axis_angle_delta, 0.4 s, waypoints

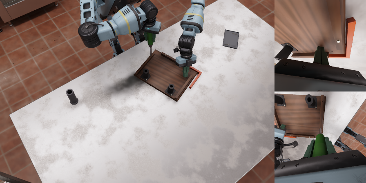R 438 -103 949, 6 7 -100, -81 -57 -9, 33. L 676 -10 792, 42 -20 -89, 26 96 -9, 0. Base. Camera 1117 -696 1961, -39 29 -88, 59 81 1

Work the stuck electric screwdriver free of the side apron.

right position: 0.2 -0.1 -0.1; rotation: 0.50 -0.87 0.00 3.6; gripper: 2.3
left position: 0.0 0.0 -0.1; rotation: 0.66 0.72 -0.21 1.0; gripper: 0.5
base: 0.0 0.0 -0.1
